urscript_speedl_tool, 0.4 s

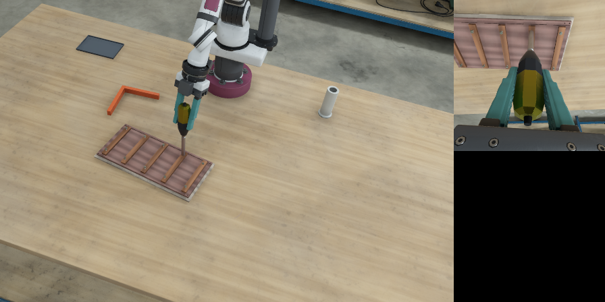R -43 859 853, -16 95 -26, 86 0 -51, 33. Camera 1781, 7 75 66, 100 -9 0

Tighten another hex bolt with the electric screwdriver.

speedl(in_tool([-0.004, -0.012, -0.010, -0.05, 0.00, 0.01]), a=5)
rq_move(181)
